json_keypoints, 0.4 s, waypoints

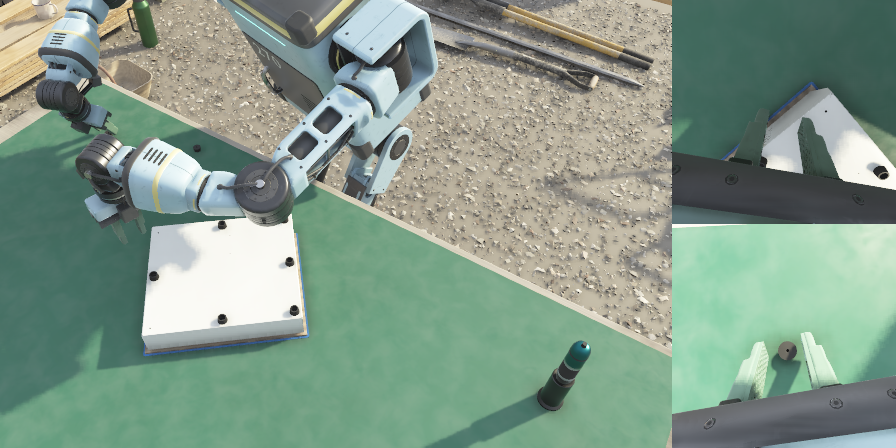R 408 -412 786, -43 -25 -87, -50 87 0, 36. L 548 37 869, 0 0 -100, -100 0 0, 32. Base. Camera 745 915 1819, -43 -49 -76, -76 65 0
{"right": {"points": [459.5, -382.5, 890.1, 421.4, -436.7, 786.2, 393.6, -388.1, 786.1]}, "left": {"points": [548.0, 37.0, 989.2, 522.0, 36.4, 869.2, 574.0, 36.6, 869.2]}, "base": [0.0, 0.0, 0.000]}

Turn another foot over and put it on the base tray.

{"right": {"points": [459.2, -382.6, 882.2, 421.3, -436.5, 778.1, 393.7, -387.7, 778.0]}, "left": {"points": [548.0, 36.4, 989.0, 522.2, 36.2, 868.9, 574.3, 36.4, 869.0]}, "base": [-0.1, -0.1, 0.000]}
